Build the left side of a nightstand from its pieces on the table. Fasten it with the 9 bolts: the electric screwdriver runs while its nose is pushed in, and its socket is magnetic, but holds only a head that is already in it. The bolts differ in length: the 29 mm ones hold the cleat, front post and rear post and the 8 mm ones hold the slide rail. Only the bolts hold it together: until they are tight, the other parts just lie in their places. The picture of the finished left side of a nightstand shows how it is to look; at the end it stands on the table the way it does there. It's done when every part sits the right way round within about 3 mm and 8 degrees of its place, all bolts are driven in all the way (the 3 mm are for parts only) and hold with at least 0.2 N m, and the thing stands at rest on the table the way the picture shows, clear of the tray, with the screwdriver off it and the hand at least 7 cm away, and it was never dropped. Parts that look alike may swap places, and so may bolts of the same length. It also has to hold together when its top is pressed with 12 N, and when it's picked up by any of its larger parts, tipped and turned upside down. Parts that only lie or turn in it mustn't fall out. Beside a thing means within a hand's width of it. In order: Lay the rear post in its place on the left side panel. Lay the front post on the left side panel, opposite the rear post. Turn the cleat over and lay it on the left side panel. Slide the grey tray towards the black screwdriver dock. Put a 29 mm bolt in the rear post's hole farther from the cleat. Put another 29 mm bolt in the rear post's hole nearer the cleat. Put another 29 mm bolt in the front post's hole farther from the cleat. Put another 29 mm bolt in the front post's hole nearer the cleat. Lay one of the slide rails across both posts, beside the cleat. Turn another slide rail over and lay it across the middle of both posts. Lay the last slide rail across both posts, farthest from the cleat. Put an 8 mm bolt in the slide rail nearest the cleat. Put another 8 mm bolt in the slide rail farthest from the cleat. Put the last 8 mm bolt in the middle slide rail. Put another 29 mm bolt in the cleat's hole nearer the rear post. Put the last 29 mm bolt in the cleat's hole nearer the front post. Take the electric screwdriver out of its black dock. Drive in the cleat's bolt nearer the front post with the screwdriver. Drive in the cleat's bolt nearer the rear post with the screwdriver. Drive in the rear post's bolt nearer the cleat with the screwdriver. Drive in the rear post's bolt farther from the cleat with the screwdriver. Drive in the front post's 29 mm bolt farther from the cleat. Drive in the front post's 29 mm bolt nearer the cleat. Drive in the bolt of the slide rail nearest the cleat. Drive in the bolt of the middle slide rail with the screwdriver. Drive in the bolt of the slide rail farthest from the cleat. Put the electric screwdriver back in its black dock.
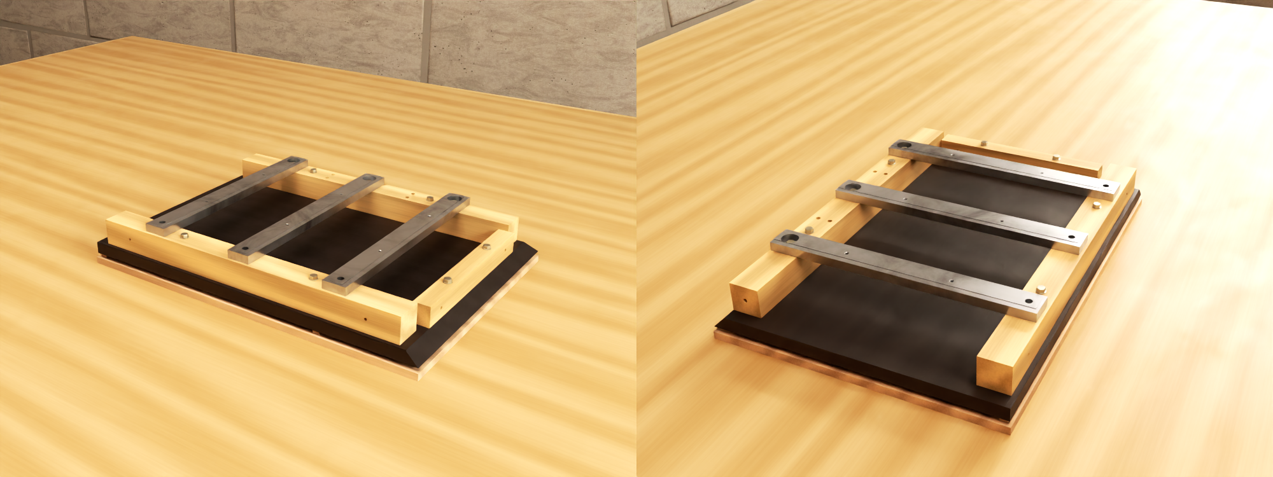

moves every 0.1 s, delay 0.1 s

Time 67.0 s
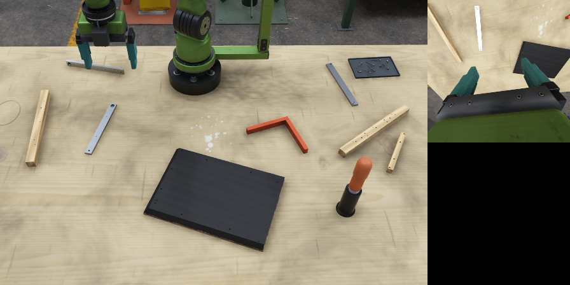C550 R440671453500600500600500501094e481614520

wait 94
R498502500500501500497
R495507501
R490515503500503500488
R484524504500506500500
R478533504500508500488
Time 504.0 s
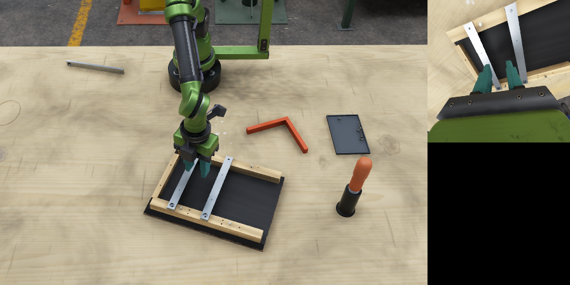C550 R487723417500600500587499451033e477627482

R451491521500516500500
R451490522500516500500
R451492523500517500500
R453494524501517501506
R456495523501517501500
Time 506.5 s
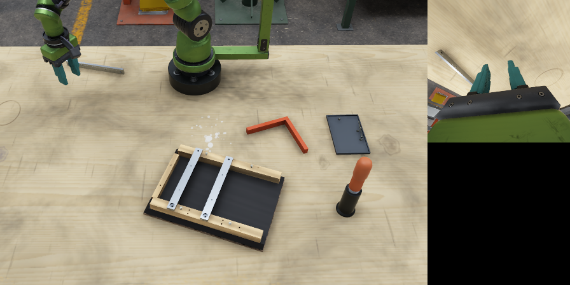C550 R392727507500600500438500422040e454622507

R496513540501515500500e487508494
R497509531500512500500e489507494
R498506521500508500500
R499503511
hold
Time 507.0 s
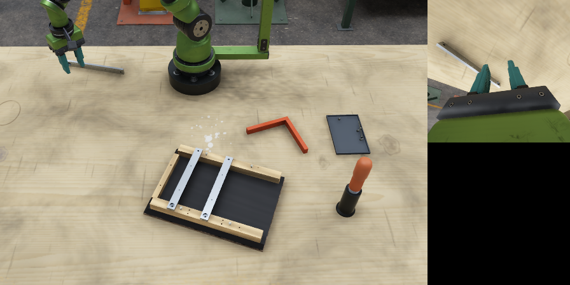C550 R390731522500600500424500435040e448625505

hold
hold
R500500500
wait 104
R500501500500500500503
R503502503500496500500e501500499
R507503507500491500492e502499499
R512506515500482500500e502499500
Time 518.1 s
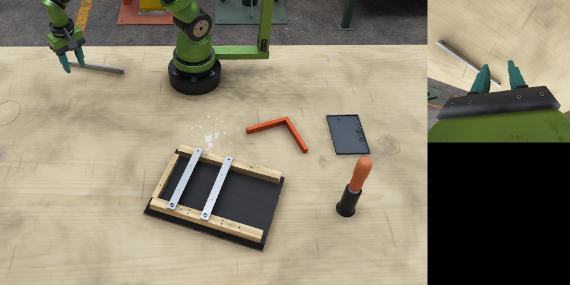C550 R391732523500600500427500431043e449625505

R517509522500474500483e501499501
R520510524500470500500e500499501
R521509523500469500480e501499502
R516507518500475500500
R510505511500484500500e499500503
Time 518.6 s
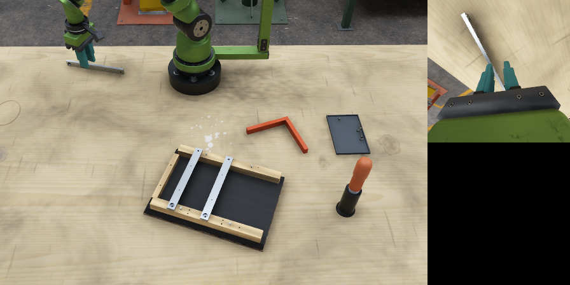C550 R399736533500600500463500407023e449625506

R505502505500492500500
hold
hold
hold
hold
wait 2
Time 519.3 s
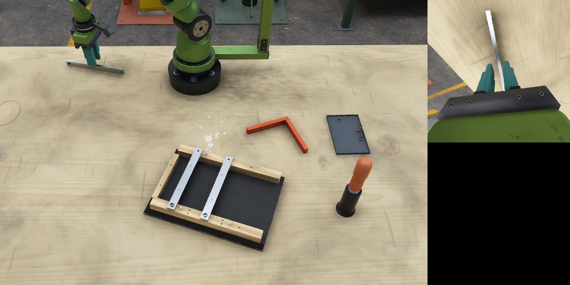C550 R402737536500600500477500403023e449624507

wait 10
R500502500
R500507500e494505495
R500510500
R500511500e491508493
R500509501
R500505501
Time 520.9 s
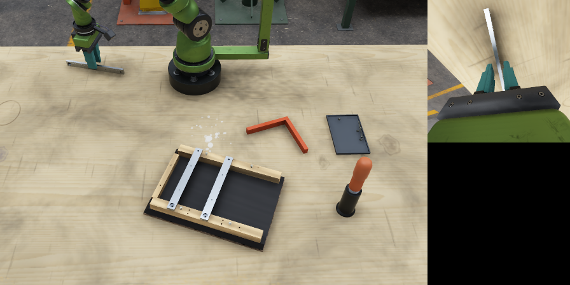C550 R402741536500600500477500403023e445628504

hold
hold
R500500500500500500477
hold
hold
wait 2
